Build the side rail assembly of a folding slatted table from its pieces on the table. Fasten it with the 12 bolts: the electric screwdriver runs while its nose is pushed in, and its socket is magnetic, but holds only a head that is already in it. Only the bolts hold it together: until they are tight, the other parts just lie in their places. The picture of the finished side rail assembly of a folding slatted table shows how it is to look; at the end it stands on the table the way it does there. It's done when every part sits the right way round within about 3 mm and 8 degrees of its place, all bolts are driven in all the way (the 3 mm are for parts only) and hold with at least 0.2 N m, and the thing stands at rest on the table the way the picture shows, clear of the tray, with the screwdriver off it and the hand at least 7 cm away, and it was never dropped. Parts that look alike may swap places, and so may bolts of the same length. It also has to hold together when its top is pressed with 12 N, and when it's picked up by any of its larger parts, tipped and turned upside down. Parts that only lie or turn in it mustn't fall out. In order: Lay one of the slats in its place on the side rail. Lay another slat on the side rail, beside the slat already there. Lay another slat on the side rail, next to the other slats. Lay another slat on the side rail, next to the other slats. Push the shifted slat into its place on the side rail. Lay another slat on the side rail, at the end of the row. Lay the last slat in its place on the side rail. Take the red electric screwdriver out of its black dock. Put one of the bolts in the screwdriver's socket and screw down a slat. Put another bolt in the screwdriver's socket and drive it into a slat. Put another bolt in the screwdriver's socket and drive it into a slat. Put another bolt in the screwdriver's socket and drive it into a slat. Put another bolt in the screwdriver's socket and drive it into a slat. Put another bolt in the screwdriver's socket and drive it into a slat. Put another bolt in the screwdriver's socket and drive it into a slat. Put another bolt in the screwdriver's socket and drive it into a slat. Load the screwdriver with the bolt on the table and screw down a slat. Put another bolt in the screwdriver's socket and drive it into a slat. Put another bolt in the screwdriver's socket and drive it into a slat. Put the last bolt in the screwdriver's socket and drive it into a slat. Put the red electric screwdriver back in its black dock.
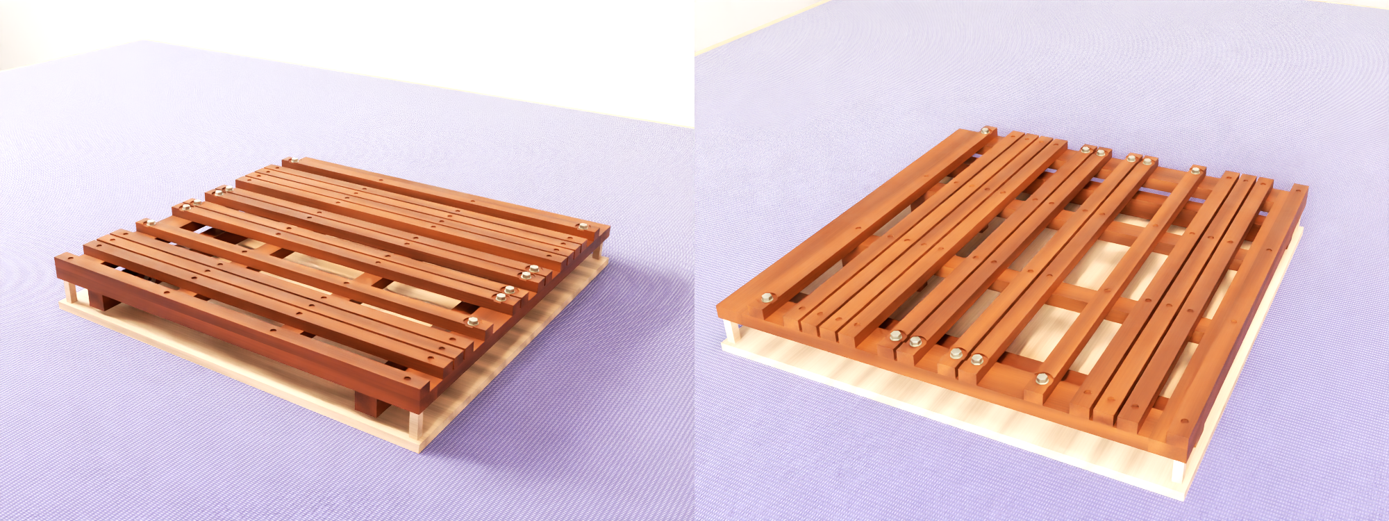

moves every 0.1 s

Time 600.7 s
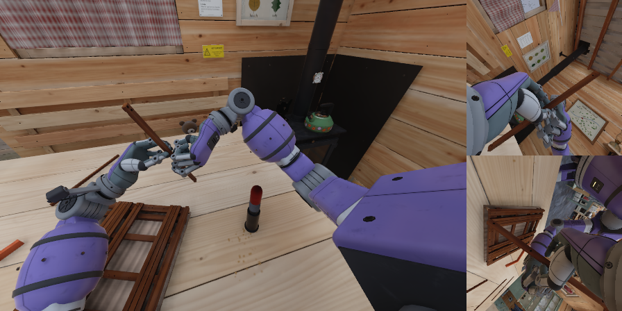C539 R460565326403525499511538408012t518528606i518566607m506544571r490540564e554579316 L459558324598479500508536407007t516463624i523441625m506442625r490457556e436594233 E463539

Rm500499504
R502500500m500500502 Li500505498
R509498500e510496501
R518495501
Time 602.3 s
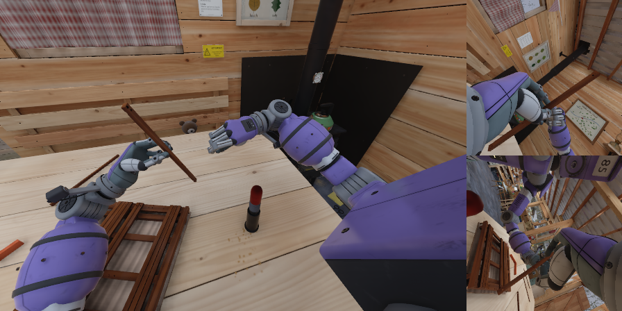C539 R486566335418557493466442426012t517528606i518566607m506544574r490540566e577576310 L459558324598479500508536407007t516463624i523441625m506442625r490457556e436594233 E463539

R512504507470519488500e529489488
R512505507471520487500 Li499505498
R512505508472521487500
R512505509473521487500
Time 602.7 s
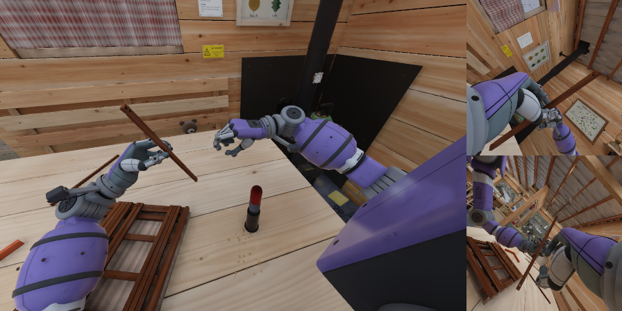C539 R491568338428568489437429469012t517528606i518566607m506544574r490540566e589571305 L459558324598479500508536407007t516463624i523441625m506442625r490457556e436594233 E463539

R512504509474522486500
R512504509475523485500e530459492
R512504509476525485500
R512504508478525486500
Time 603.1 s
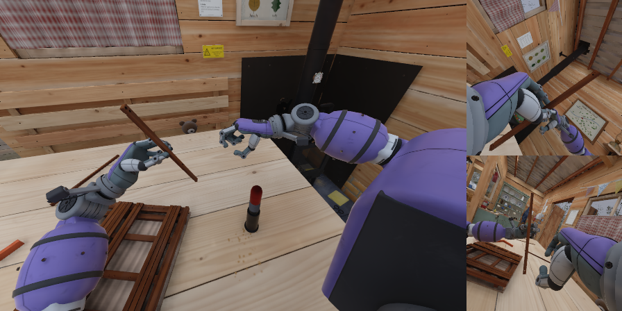C539 R497571342440579486420443519012t517528606i518566607m506544574r490540566e602555301 L459558324598479500508536407007t516463624i523441625m506442625r490457556e436594233 E463539

R509503506482520488500
R506503505487515491500
R503502503493509495500
R501501501497504498500
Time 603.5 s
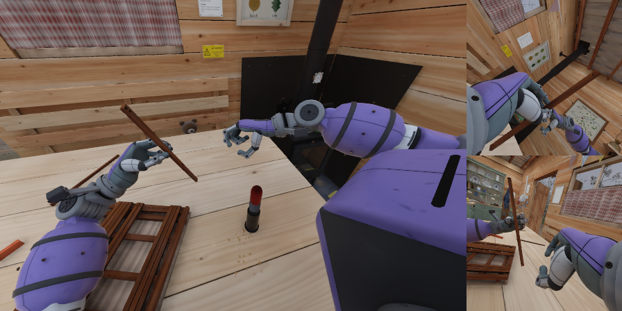C539 R500572343446582484421456542012t517528606i518566607m506544574r490540566e605546300 L459558324598479500508536407007t516463624i523441625m506442625r490457556e436594233 E463539

hold
hold
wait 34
Li500504499
hold
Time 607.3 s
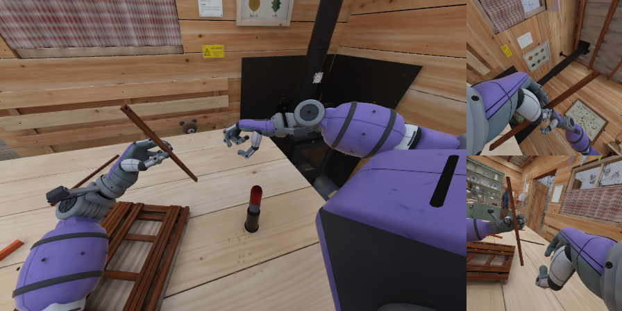C539 R500572344446582484421457543012t517528606i518566607m506544574r490540566e605546300 L459558324598479500508536407007t516463624i523441625m506442625r490457556e436594233 E463539

hold
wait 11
Li499505498
hold
hold
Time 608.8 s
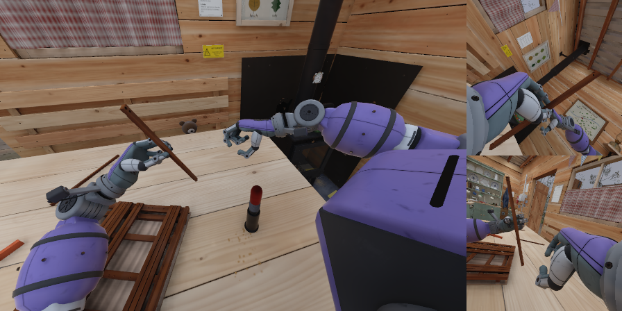C539 R500572344446582484421457543012t517528606i518566607m506544574r490540566e605546300 L459558324598479500508536407007t516463624i524441625m506442625r490457556e436594233 E463539

Li499504499
hold
hold
hold
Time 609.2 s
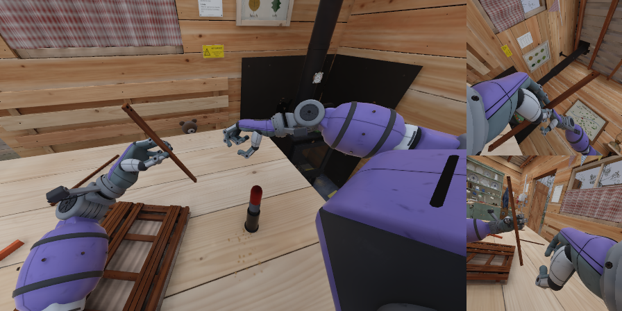C539 R500572344446582484421457543012t517528606i518566607m506544574r490540566e605546300 L459558324598479500508536407007t516463624i523441625m506442625r490457556e436594233 E463539

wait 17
Li499505498
hold
hold
hold
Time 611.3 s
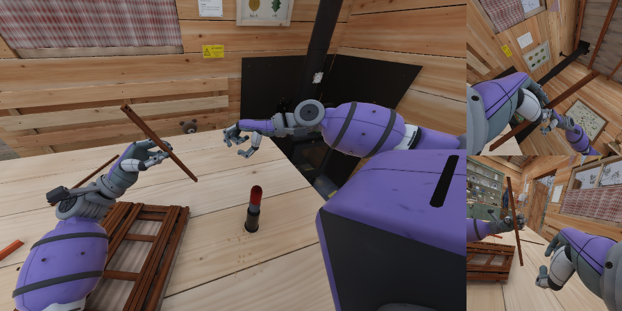C539 R500572344446582484421457543012t517528606i518566607m506544574r490540566e605546300 L459558324598479500508536407007t516463624i523441625m506442625r490457556e436594233 E463539

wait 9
Li500504499
hold
hold
hold
B500501500
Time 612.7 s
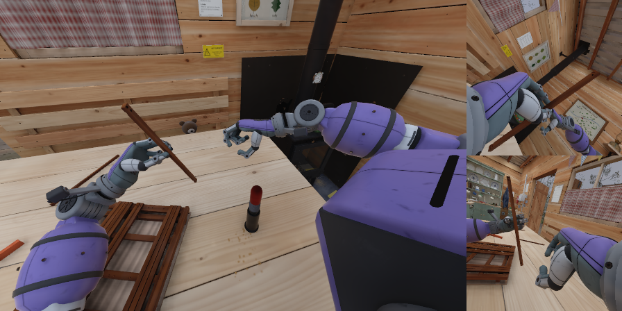C539 R500572344446582484421457543012t517528606i518566607m506544574r490540566e605546300 L459558324598479500508536407007t516463624i523441625m506442625r490457556e436594233 E463539

B500506500
B501512500
B502519500
B502524500
